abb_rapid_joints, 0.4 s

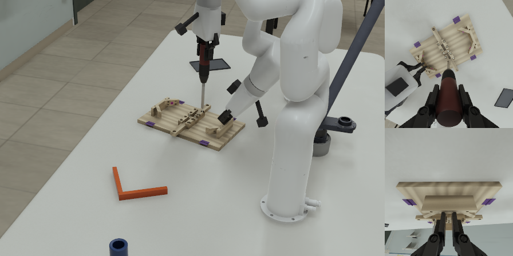R joints 35 7 36 141 -56 47 -48, 280 10 75, 53 -16 -84, 29 96 1, 11. L joints 13 7 40 106 -6 68 100, 376 -65 255, 2 1 -100, 69 -72 1, 34. Camera 65 1464 896, 19 -84 -51, -97 -24 4
T_ROB_R: MoveAbsJ [34.7,7.0,35.9,141.4,-56.0,46.9,-47.7], vmax, fine, tool0;
T_ROB_R: g_MoveTo 11.1;
T_ROB_L: MoveAbsJ [13.4,7.3,40.5,105.7,-6.2,68.5,99.8], vmax, fine, tool0;
T_ROB_L: g_MoveTo 33.8;

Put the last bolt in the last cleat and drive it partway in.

T_ROB_R: MoveAbsJ [34.7,7.5,35.8,141.6,-56.5,46.6,-47.2], vmax, fine, tool0;
T_ROB_R: g_MoveTo 11.2;
T_ROB_L: MoveAbsJ [13.4,7.3,40.5,105.8,-6.2,68.4,99.8], vmax, fine, tool0;
T_ROB_L: g_MoveTo 0.0;
